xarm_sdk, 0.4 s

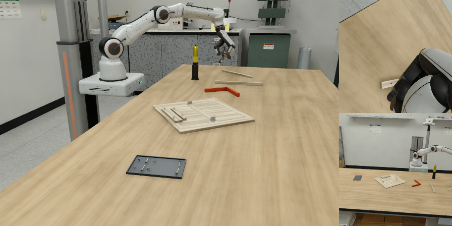R 623 478 835, -32 -22 -92, 94 6 -34, 0, tips 30 62 114, 25 67 177, 9 61 105, -14 57 94, -31 55 84. Base. Camera 859 -1474 1167, -28 90 -34, 96 29 -1
arm.set_servo_cartesian([623.0, 477.9, 835.2, -159.8, 10.6, 97.4])
arm.set_gripper_position(0)
arm.move_thumb(29.7, 62.4, 114.0)
arm.move_index(24.9, 66.8, 176.5)
arm.move_middle(9.3, 61.4, 104.8)
arm.move_ring(-14.1, 57.1, 93.6)
arm.move_little(-31.5, 55.5, 84.4)
base.move(0.0, 0.0, 0.0)

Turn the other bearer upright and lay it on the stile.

arm.set_servo_cartesian([643.9, 445.6, 826.5, -169.7, 17.7, 83.2])
arm.set_gripper_position(3)
arm.move_thumb(29.6, 62.9, 113.5)
arm.move_index(24.7, 68.4, 177.3)
arm.move_middle(9.3, 61.8, 104.5)
arm.move_ring(-14.2, 57.2, 93.4)
base.move(0.1, 0.0, 0.0)
